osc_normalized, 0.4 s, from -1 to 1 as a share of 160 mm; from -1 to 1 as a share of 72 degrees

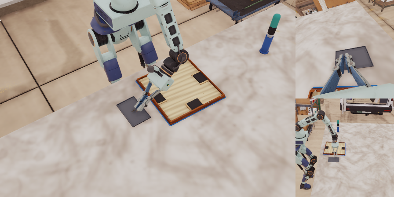R 518 -224 50, 6 -77 -64, -100 -8 1, 6. Base. Camera 1214 -636 1099, -53 34 -78, 56 83 -1

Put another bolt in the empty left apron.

[-0.235, 0.309, 0.119, 0.285, 0.081, 0.261, 0.93, 0.000, 0.000, 0.000]
